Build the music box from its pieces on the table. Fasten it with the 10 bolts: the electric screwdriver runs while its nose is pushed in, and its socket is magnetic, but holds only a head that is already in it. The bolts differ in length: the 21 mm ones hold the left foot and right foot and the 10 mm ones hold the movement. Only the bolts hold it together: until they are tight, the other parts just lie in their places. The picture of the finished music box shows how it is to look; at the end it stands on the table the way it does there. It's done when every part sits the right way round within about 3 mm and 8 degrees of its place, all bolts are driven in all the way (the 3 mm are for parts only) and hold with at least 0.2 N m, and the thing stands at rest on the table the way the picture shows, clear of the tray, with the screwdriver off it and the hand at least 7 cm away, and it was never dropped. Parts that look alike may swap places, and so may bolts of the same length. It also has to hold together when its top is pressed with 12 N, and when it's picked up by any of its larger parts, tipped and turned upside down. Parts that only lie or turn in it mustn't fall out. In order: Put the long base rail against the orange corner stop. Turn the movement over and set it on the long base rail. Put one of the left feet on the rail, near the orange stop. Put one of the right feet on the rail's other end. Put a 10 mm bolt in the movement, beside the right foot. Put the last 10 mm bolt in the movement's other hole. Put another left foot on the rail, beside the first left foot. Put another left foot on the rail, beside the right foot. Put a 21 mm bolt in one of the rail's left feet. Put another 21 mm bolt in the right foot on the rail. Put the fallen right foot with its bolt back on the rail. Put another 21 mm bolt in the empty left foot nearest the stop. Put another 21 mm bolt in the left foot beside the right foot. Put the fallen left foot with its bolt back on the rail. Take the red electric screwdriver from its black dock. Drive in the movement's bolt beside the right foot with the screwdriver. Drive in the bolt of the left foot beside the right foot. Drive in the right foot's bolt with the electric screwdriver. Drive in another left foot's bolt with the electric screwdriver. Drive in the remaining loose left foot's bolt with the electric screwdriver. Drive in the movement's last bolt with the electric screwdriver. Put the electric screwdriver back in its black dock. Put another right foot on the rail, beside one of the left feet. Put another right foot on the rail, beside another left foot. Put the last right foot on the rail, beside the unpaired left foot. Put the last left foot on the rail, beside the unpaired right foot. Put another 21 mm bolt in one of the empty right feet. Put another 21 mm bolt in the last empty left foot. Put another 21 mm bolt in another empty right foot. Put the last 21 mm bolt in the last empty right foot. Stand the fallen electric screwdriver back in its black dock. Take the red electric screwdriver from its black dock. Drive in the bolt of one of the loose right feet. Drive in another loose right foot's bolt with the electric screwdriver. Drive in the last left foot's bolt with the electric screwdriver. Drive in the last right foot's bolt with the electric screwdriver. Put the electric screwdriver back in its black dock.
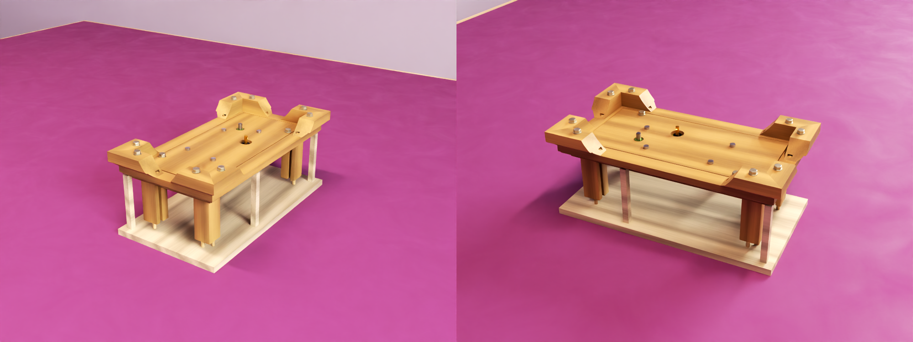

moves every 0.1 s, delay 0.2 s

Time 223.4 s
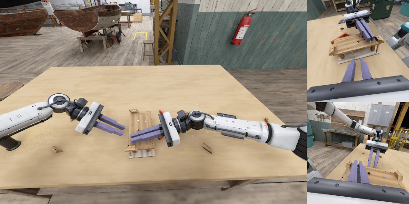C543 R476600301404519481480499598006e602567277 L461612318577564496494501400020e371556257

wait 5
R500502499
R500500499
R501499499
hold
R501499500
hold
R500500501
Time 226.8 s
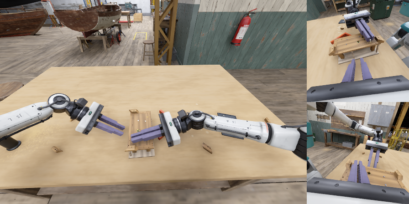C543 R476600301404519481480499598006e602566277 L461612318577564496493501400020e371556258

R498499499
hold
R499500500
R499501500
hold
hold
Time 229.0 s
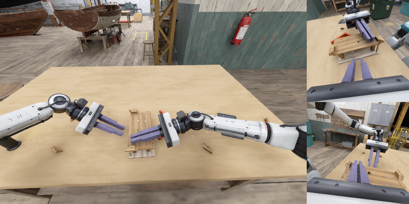C543 R475601301404520481480499598006e602566277 L461613318577564496494501400020e371556257

hold
R500500499
hold
R500501499
R500501499500499500515
R500500499500499500504
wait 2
R500500501
hold
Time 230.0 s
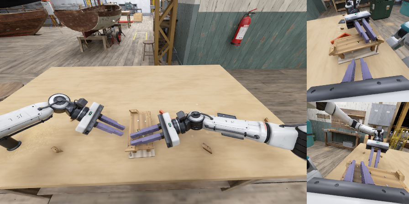C543 R475601300404520480480499598021e602566277 L461613318577564496494501400020e371556257

hold
hold
hold
hold
hold
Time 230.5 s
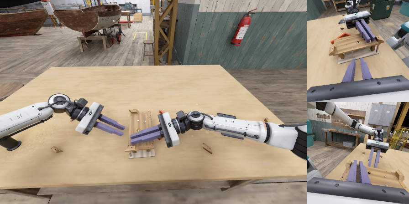C543 R475601301404520480480499598010e602566277 L461613318577564496494501400020e371556257

hold
hold
hold
hold
hold
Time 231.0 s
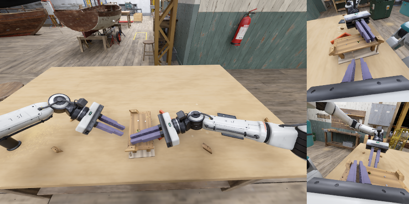C543 R475601301404520480480499598010e602566277 L461613318577564496494501400020e371556257

hold
hold
hold
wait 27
R500498500
R501494500
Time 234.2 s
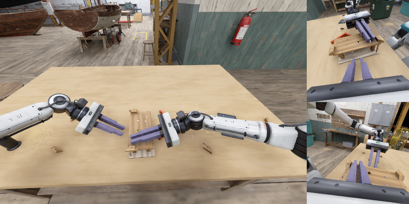C543 R475601301404520480480499598010e602566277 L461613318577564496494501400020e371556257

R503489501500501499500
R509486504500501497500
R519485508500501493500
R530488513500502489517
R540493517500503486500
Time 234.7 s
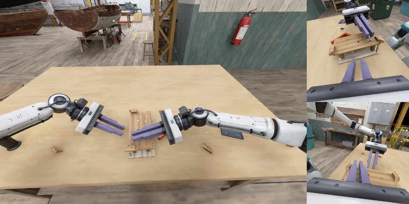C543 R480595302405525482481500598010e606559277 L461613318577564496494501400020e371556257

R546498519500504483500
R548500520500504482500e516462490
R549502520500504482500
R550504521500504482500
R551505520500505482500
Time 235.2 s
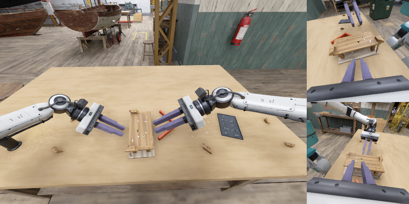C544 R507595314416553489490505599027e617542273 L463615320577564495493501400020e373558260

R551506520501505482500e507479490
R551507520501505483500 Le499500501
R551508521501505483500
R551509521501506482500
R551511520501506482500
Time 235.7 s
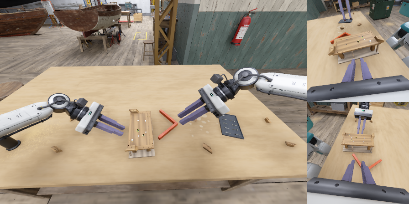C543 R533595323436577497501505600027e619529267 L461612318577564496494501400020e371555258

R551511521502506483500
R551512521502506483500
R551514520502506483500e497492502
R550514520503506483500
R549515519503506483500
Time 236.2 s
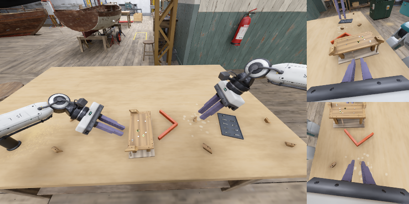C543 R561602334464593505514500599027e620526266 L461613318577564496493501400020e371556258

R549516519503507483500
R548516519503507484500
R545515518503506485500e495497507
R539514515503505487500
R528511511503503491500
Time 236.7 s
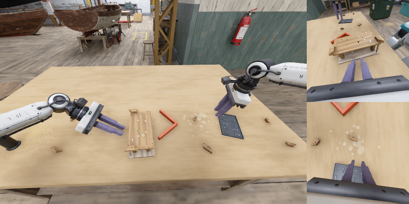C543 R587610344494599512525489596027e618524268 L461612318577564496494501400020e371555258

R516507507502502494500
R506502503
R501500501
hold
R500500500
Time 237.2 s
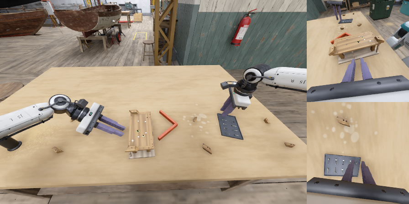C544 R598616348504599515527484595027e619527271 L463615320577564495493501400020e373557260

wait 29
R500500500500500500485
hold
hold
hold
hold
R500501500
R500503500500499500500
R500505500500498500500
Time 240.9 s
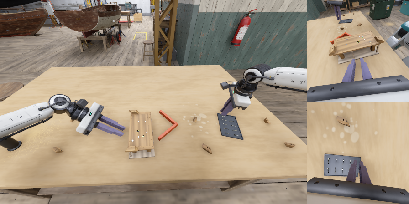C544 R598616348504599515527484595012e619527271 L463615320577564495493501400020e373557260

R500506500500497500500
R500507501500497500500
R500507501500497500500
R500507500
R500507499
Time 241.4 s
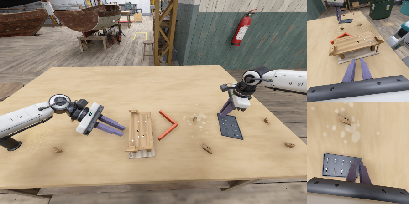C544 R598619349503599515523484596012e618528271 L463615320577564495493501400020e373557260

R500505500
R500504500
R500503500
R500502500
hold
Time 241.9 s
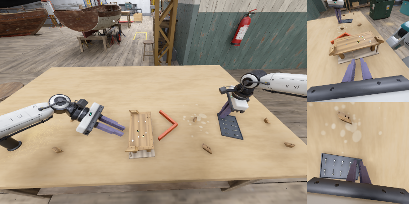C544 R598622348503599515522484596012e618529272 L463615320577564495493501400020e373557260

hold
R500502500500500500488
hold
hold
hold
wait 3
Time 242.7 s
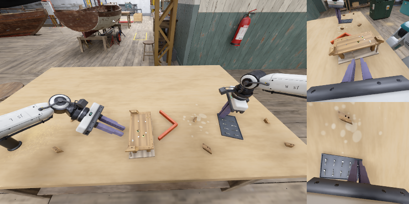C544 R598622349503599515522484596006e618530272 L463615320577564495493501400020e373557261

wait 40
R500500500
R500496500
R500489500
R495483499500500502500
R486480498499499505500
R476481496499497509500
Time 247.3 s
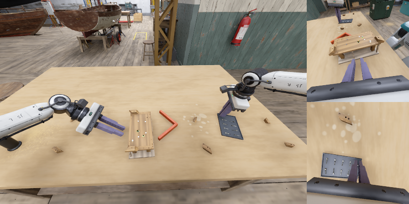C544 R597618348502599516522484596006e619528271 L463615320577564495493501400020e373557260

R464485494499496513500
R455490493499496516500
R451493493499496518500
R450493493499496519500
R450492493499496519500
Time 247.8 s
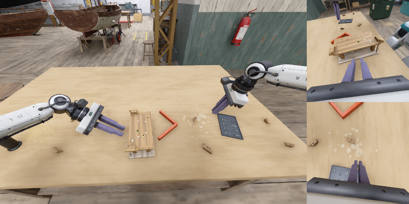C544 R577610346477596513519491598006e620529269 L463615320577564495493501400020e373557261

R450492493499495518500
R450492493500495518500
R451492492500496519500e498509503
R451491493500496519500
R451491493500496519500
